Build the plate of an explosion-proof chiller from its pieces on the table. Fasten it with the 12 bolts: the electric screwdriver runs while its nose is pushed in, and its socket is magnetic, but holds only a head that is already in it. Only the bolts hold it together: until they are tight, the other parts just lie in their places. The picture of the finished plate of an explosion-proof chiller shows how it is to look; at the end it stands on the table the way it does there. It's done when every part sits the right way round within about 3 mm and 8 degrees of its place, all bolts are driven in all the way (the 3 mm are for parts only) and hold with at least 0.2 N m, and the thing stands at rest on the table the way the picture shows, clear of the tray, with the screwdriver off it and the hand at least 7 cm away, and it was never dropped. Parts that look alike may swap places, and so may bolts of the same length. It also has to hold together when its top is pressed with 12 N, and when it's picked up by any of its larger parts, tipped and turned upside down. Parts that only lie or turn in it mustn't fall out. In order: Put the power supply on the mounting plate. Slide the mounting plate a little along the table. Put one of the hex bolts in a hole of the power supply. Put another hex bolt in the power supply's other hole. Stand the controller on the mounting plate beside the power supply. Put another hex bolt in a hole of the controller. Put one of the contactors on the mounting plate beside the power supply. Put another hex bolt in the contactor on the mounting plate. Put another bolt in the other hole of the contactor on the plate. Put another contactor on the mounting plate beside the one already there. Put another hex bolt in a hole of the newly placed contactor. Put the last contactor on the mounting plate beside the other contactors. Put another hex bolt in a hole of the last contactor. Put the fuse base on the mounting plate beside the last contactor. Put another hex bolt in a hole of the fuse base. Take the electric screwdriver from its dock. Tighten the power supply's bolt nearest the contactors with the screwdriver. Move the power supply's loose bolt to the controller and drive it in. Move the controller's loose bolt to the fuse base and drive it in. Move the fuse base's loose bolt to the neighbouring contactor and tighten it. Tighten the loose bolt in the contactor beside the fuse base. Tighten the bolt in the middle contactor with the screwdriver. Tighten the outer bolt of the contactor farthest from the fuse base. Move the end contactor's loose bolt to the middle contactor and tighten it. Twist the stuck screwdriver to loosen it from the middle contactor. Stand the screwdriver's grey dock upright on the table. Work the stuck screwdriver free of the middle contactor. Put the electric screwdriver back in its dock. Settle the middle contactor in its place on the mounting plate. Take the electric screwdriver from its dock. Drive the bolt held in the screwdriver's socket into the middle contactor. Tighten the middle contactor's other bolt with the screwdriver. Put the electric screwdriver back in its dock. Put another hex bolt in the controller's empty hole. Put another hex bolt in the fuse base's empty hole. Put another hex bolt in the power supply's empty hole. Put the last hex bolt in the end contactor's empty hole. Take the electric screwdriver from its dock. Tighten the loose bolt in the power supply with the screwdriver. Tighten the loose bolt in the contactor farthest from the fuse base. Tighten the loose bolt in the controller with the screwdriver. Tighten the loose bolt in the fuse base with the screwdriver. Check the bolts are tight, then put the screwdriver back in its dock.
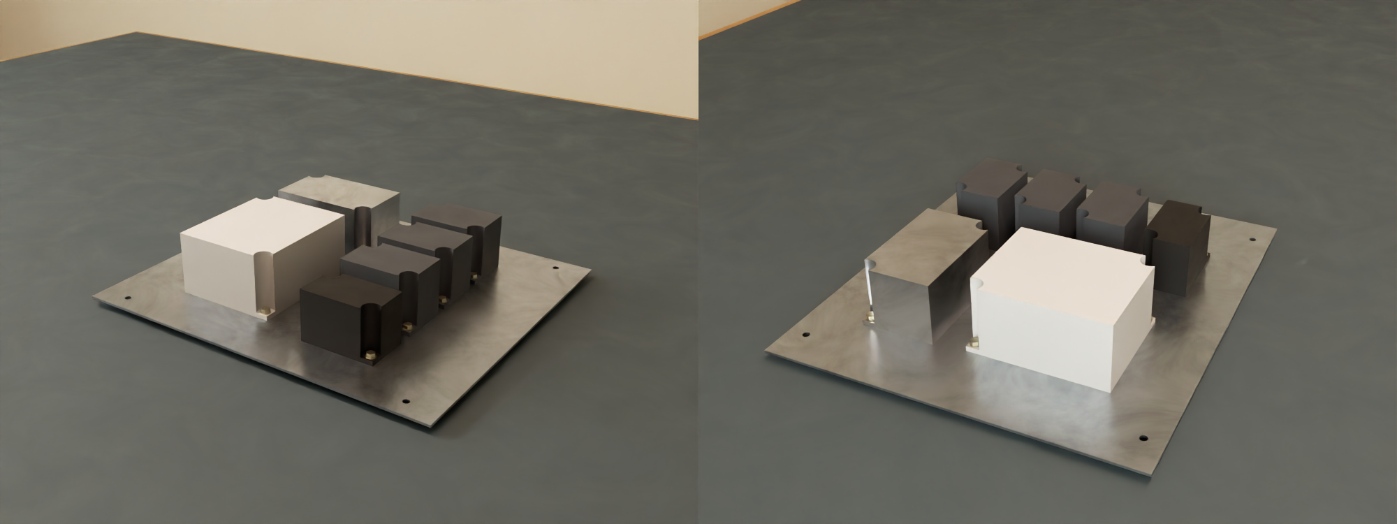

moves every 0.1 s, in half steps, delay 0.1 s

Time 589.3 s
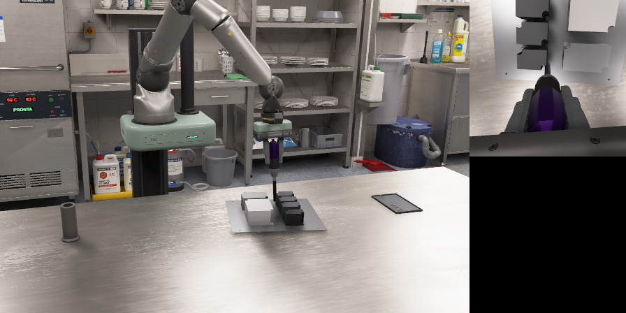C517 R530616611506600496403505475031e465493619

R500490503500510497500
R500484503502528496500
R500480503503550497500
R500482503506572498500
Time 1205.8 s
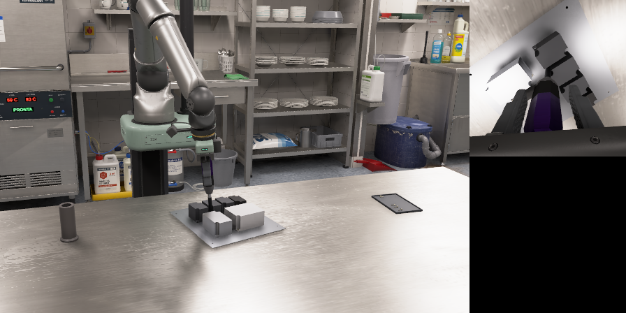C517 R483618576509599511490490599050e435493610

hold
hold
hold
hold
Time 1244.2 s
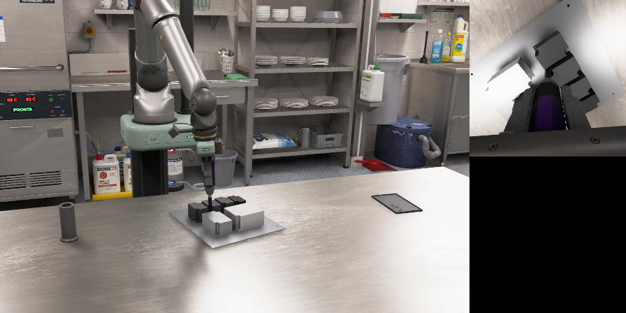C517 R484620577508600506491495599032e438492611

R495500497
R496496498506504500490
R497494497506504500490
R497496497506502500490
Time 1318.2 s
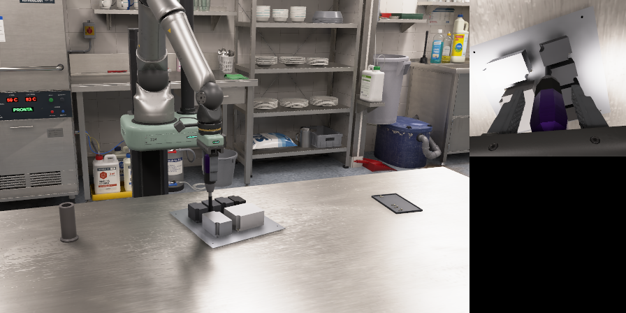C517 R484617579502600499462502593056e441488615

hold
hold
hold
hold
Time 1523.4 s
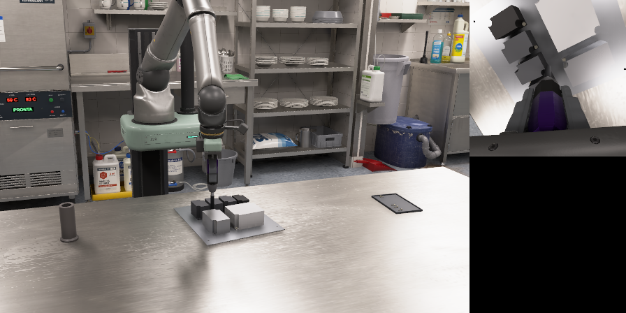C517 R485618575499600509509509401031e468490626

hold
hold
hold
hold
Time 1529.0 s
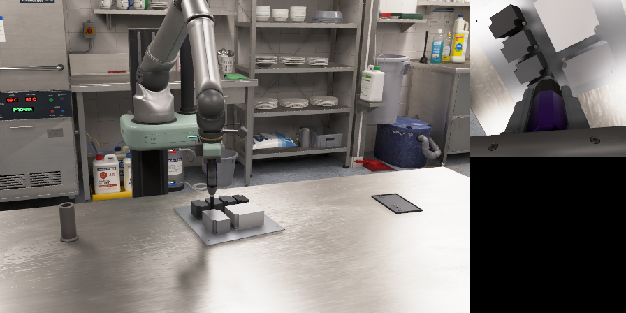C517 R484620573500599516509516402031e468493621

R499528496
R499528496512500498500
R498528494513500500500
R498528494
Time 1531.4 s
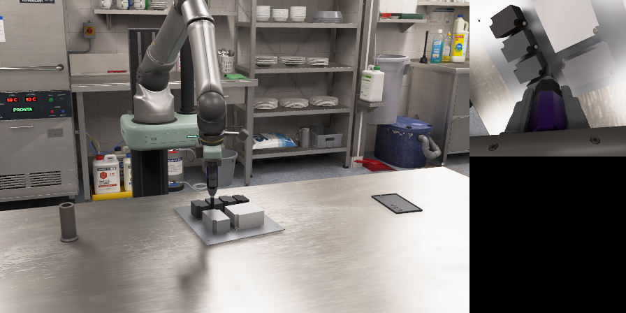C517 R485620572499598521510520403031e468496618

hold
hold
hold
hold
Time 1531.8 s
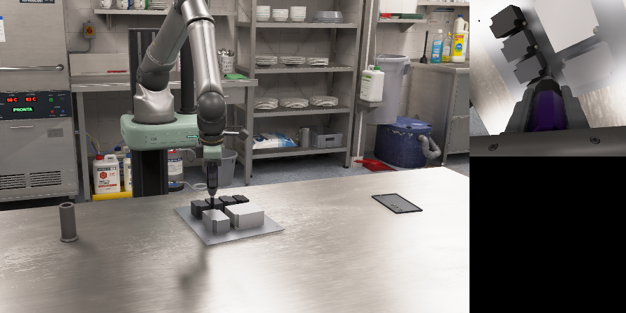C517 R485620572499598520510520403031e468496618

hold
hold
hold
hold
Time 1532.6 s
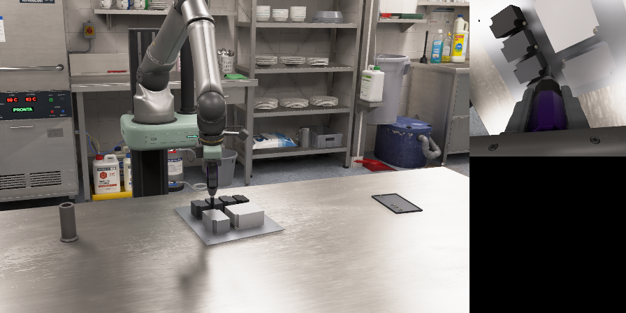C517 R485620572499598520510520403031e468496618

hold
hold
hold
hold
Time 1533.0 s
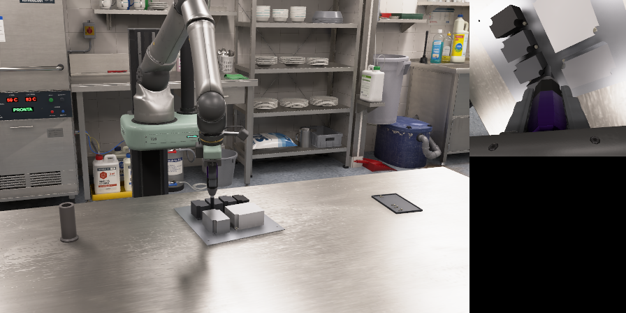C517 R485620572499598521510520403031e468496618

hold
hold
hold
hold
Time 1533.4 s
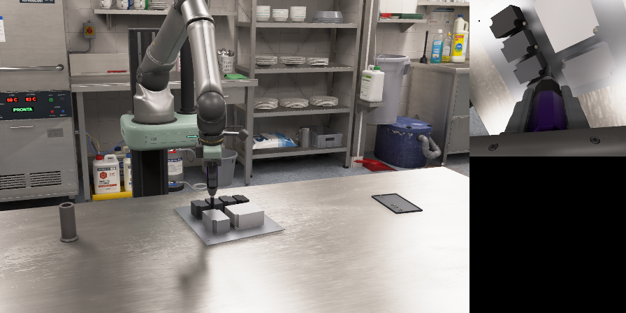C517 R485620572499598520510520403031e468496618

hold
hold
hold
hold
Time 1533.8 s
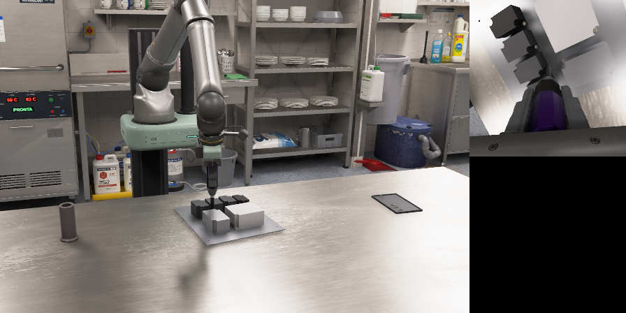C517 R485620572499598520510520403031e468496618

hold
hold
hold
hold
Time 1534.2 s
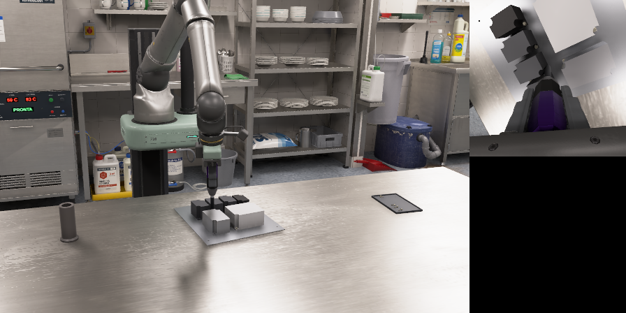C517 R485620572499598521510521403031e468496618

hold
hold
hold
hold
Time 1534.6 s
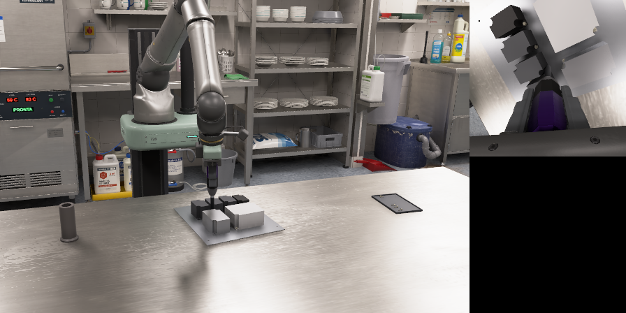C517 R485620572499598520510520403031e468496618

hold
hold
hold
hold
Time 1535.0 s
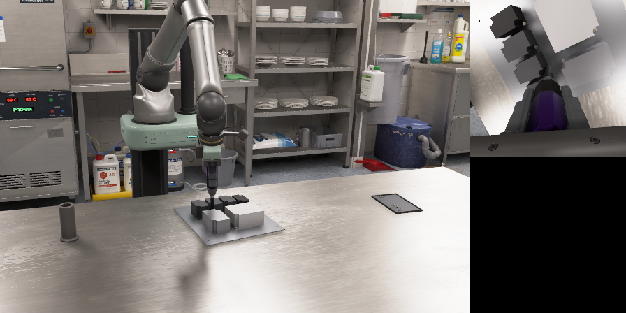C517 R485620572499598521510520403031e468496618

hold
hold
hold
hold
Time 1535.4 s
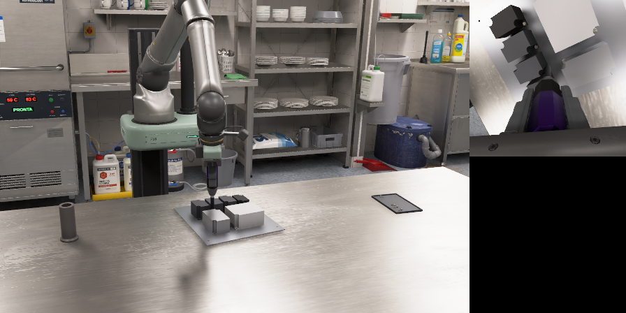C517 R485620572499598520510520403031e468496618

hold
hold
hold
hold
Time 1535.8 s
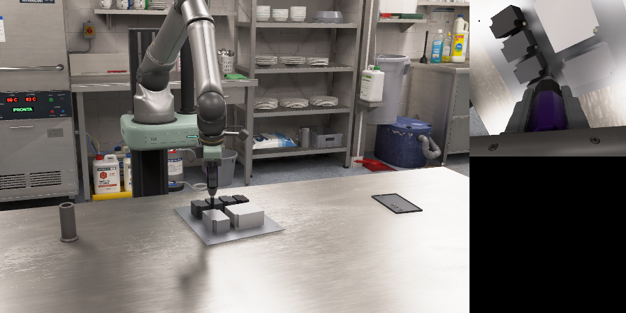C517 R485620572499598520510520403031e468496618

hold
hold
hold
hold
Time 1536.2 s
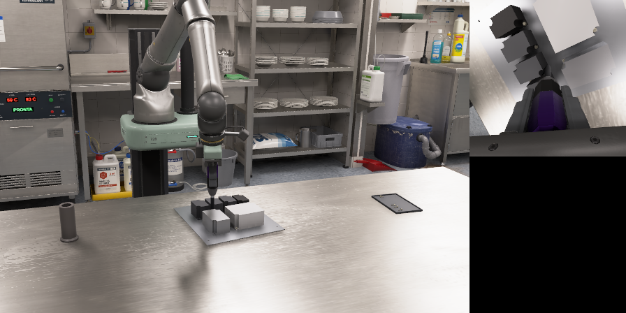C517 R485620572499598521510521403031e468496618

hold
hold
hold
hold
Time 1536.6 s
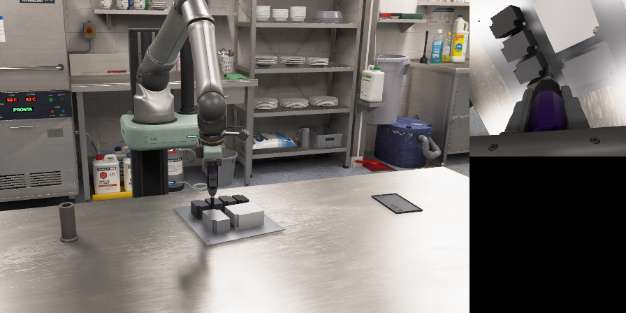C517 R485620572499598521510521403031e468496618

hold
hold
hold
hold
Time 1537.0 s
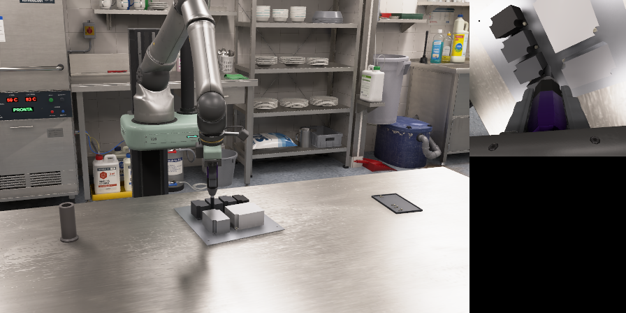C517 R485620572499598521510520403031e468496618

hold
hold
hold
hold
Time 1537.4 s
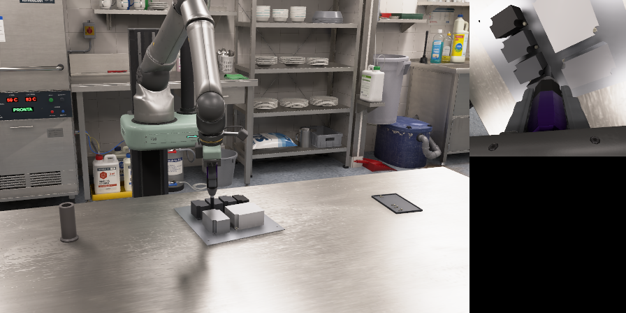C517 R484620572500598521510520403031e468496618

hold
hold
hold
hold
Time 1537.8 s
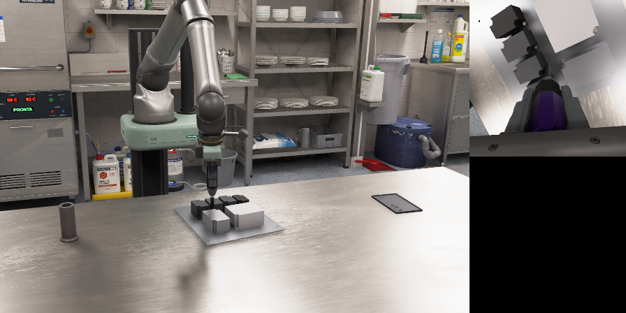C517 R485620572500598521510521403031e468496618

hold
hold
hold
hold
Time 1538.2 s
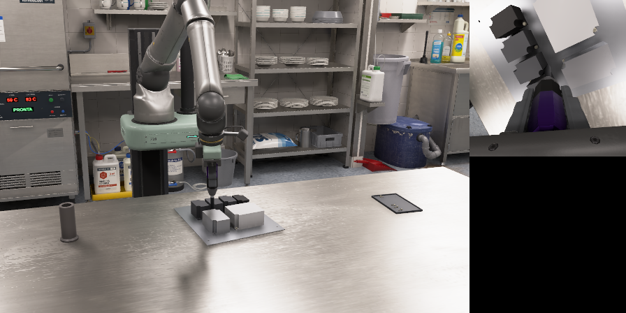C517 R485620572500598520510520403031e468496618

hold
hold
hold
hold
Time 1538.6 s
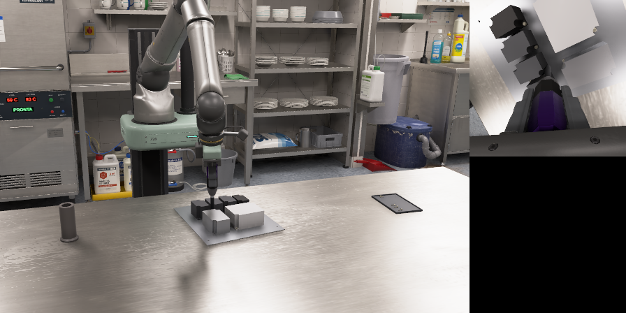C517 R485620572500598520510520403031e468496618

hold
hold
hold
hold
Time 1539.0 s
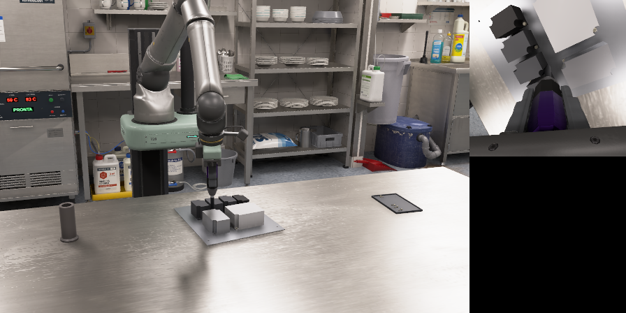C517 R485620572500598521510520403031e468496618

hold
hold
hold
hold
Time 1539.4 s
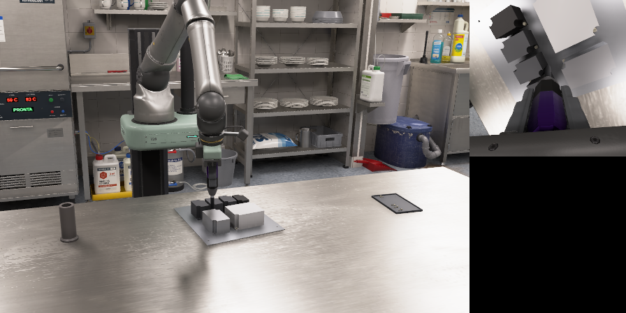C517 R485620572499598520510520403031e468496618

hold
hold
hold
hold
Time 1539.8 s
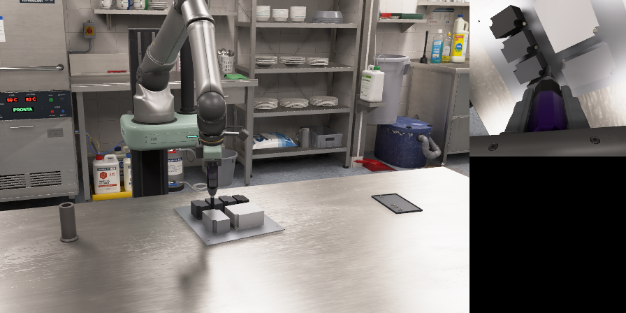C517 R485620572499598520510520403031e468496618

hold
hold
hold
hold
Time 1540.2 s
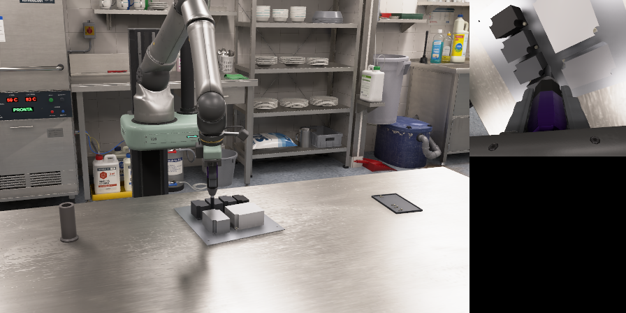C517 R485620572499598520510520403031e468496618

hold
hold
hold
hold
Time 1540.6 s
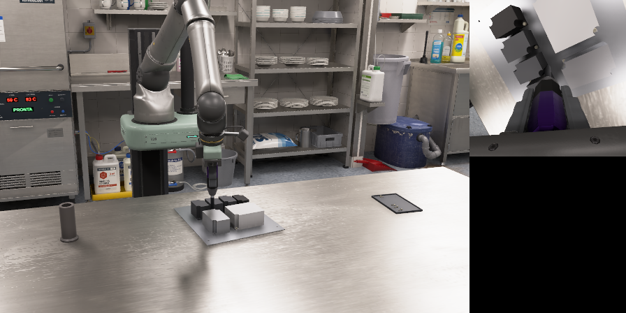C517 R485620572499598521510521403031e468496618

hold
hold
hold
R496528493514502498500
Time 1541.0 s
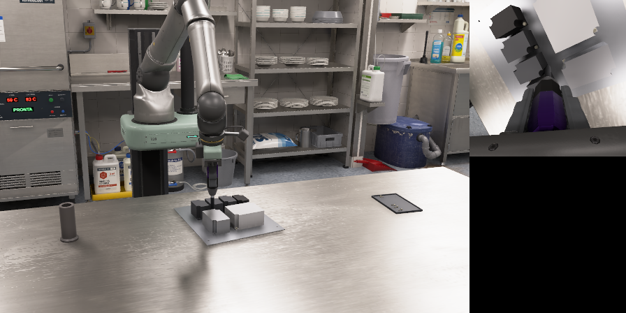C517 R485620572499598520510520403031e468496618

R495530491
R495530488516502497500
R495530488517502499500
R497530487517502499500
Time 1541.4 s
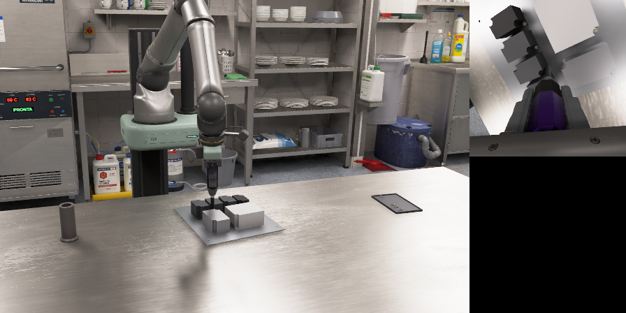C517 R485621571499598522510522403031e468497617

R497530487517502499500
R497530487517502499500
hold
hold
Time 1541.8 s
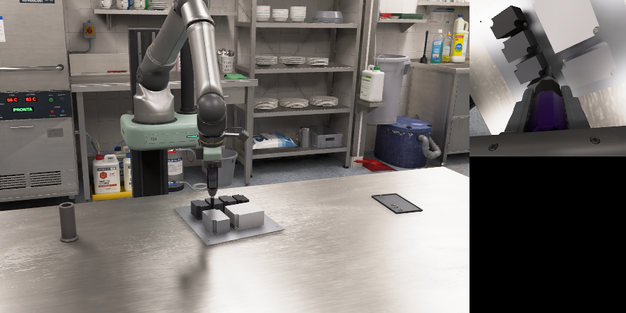C517 R485621571499597523510523403031e468498617

R497530487
hold
R497530487514502498500
hold
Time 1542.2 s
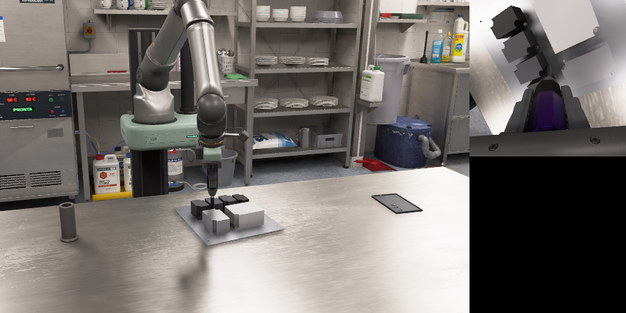C517 R485621571499597524510524403031e468498616

hold
hold
hold
hold
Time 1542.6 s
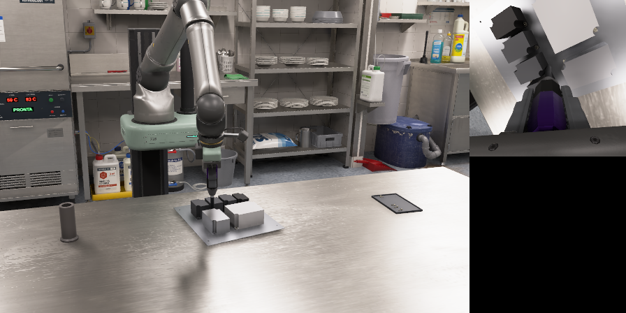C517 R485620570500597525510525404031e468498616

hold
hold
hold
hold
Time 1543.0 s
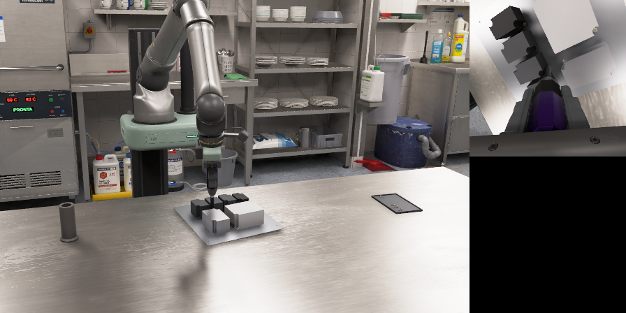C517 R485620570500597525510525404031e468498616

hold
hold
R498534491514500498500
R498534488517500499500
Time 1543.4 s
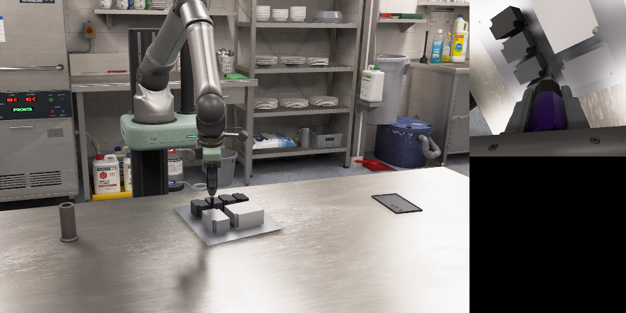C517 R485620570500597525510525404031e468498616

R497534487
R497536487517502499500
R497536490
hold
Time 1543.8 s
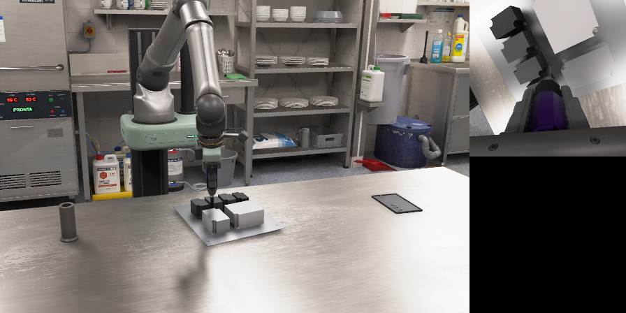C517 R484620570500596527510527404031e467499615

hold
hold
hold
hold
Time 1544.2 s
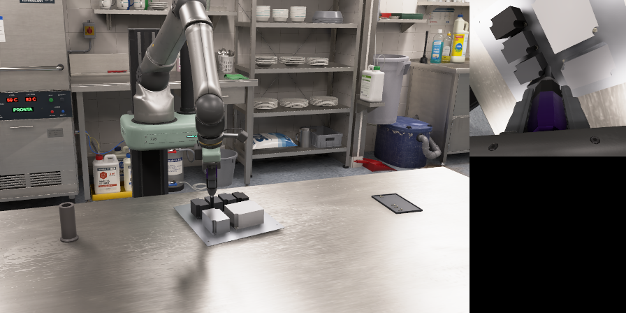C517 R484620570500596527510527404031e467499615

hold
hold
hold
hold
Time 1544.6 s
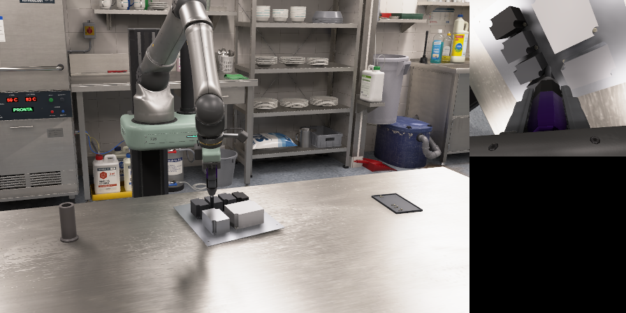C517 R484620570500596527510527404031e467499615

hold
hold
hold
hold
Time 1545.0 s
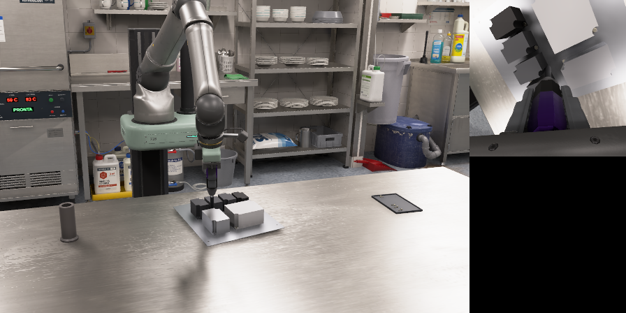C517 R484620570500596527510527404031e467499615

hold
hold
hold
hold
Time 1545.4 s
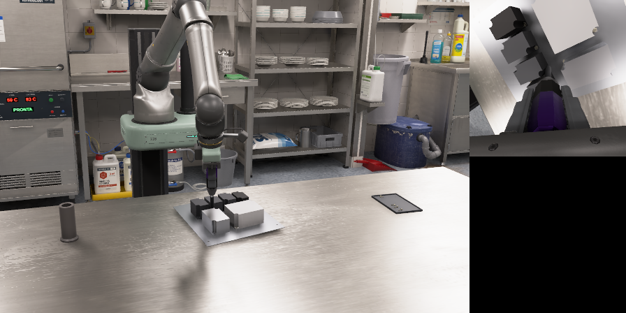C517 R484620570500596527510527404031e467499615

hold
hold
hold
hold
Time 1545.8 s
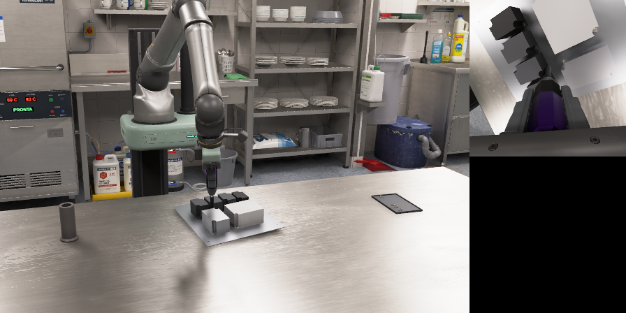C517 R484620570500596527510527404031e467499615

hold
hold
hold
hold
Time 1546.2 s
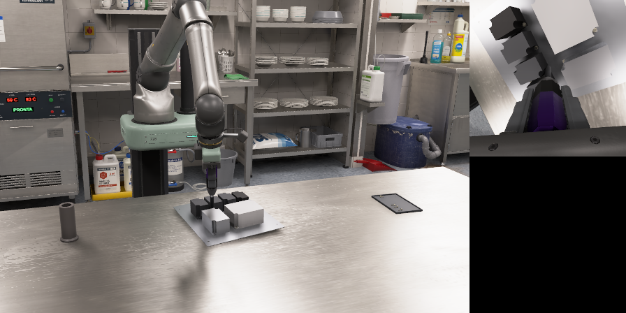C517 R484620570500596527510527404031e467499615

hold
hold
hold
hold
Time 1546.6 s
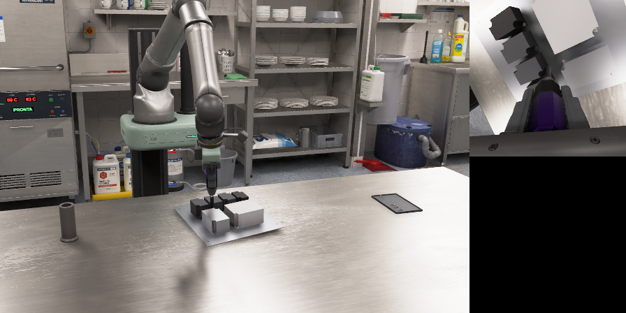C517 R484620570500596527510527404031e467499615

hold
hold
hold
hold
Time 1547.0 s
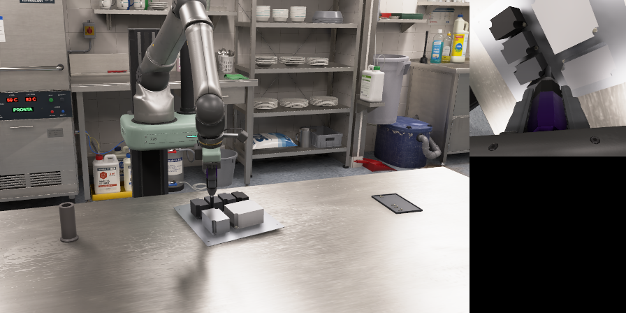C517 R484620570500596527510527404031e467499615

hold
hold
hold
hold
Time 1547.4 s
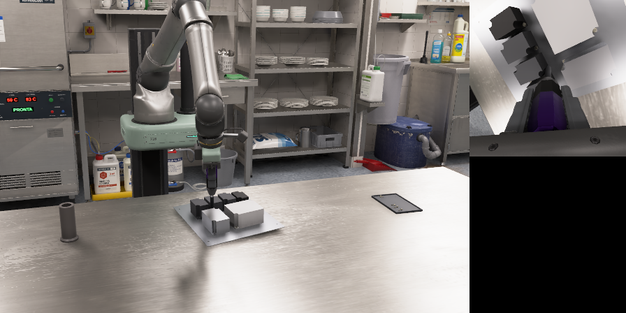C517 R484620570500596527510527404031e467499615

hold
hold
hold
hold
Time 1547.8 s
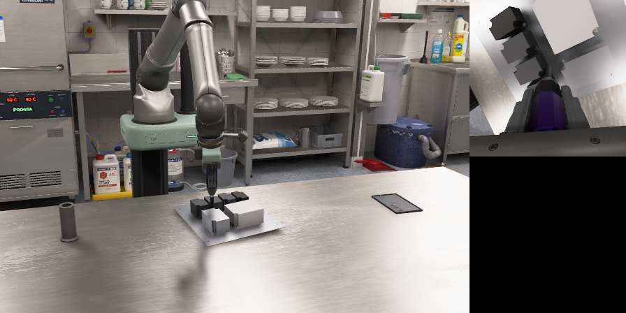C517 R484620570500596527510527404031e467499615

hold
hold
R498536494511502501500
R499536496510502499500
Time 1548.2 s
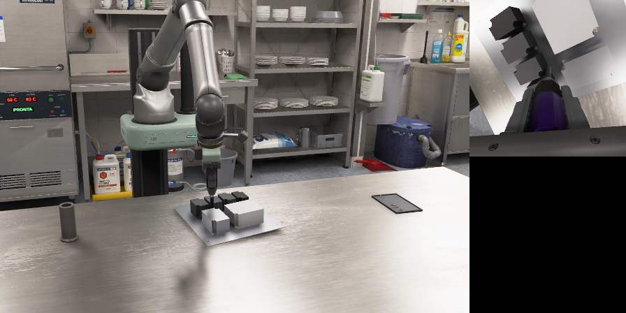C517 R484620570500596527510527404031e467499615

R499534496510500499500
R497532497510500499500
R497530497510502499500
R497530497509502498500
